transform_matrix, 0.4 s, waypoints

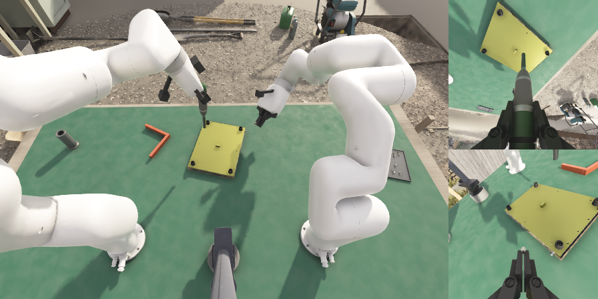R 501 -163 103, -61 53 -59, 78 54 -32, 2. L 451 63 298, 15 -40 -91, 92 38 -2, 30. Camera -90 -1 795, 55 -1 -84, -2 -100 0
right matrix: -0.150 0.778 -0.609 0.501 0.650 0.542 0.533 -0.163 0.745 -0.316 -0.587 0.103; gripper: 0.002
left matrix: -0.354 0.924 0.147 0.451 0.834 0.383 -0.397 0.063 -0.423 -0.018 -0.906 0.298; gripper: 0.030

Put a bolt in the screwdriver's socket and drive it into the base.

right matrix: -0.374 0.639 -0.672 0.510 0.361 0.768 0.529 -0.098 0.855 -0.045 -0.517 0.101; gripper: 0.000
left matrix: -0.197 0.975 0.100 0.450 0.863 0.221 -0.454 -0.023 -0.465 -0.003 -0.885 0.301; gripper: 0.000
